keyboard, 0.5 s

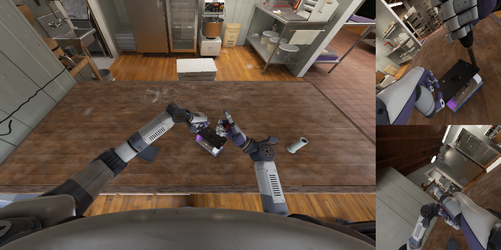R 104 413 305, -98 -16 -10, -7 -16 98, 0, tips 67 94 80, 22 39 73, 5 33 59, -11 30 56, -28 39 69. L 77 567 412, 16 99 0, -85 14 -51, 2, tips 17 -35 107, 18 -60 108, 6 -43 74, -10 -40 66, -21 -39 60. Base. Head 0 52. Camera 698, 0 79 61, 100 0 0

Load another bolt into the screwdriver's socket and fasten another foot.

-
